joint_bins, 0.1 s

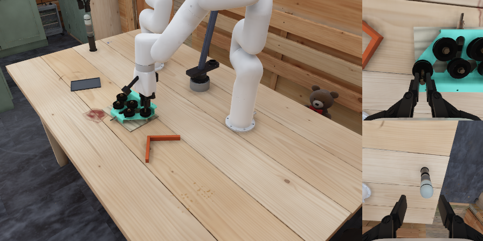R joints -4 -16 -56 119 -14 71 -60, 237 -725 269, 0 0 -100, 9 -100 0, 62. L joints 30 -1 14 144 -7 34 55, 357 56 95, 9 2 -100, 9 -100 -1, 13. Camera 890 962 810, -49 -61 -62, -78 62 0

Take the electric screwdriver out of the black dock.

128 128 128 128 128 128 128 179 127 131 127 124 135 133 120 0
